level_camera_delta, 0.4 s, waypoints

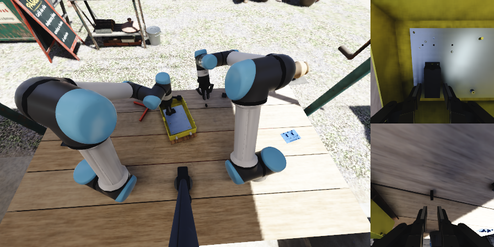R 148 764 664, 19 87 -46, 92 0 38, 20. L -115 781 552, 0 100 0, 34 0 -94, 42. Camera 847, 0 87 50, 100 0 0

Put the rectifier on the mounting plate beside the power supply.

R504537488500497500500 L500492500500500500492
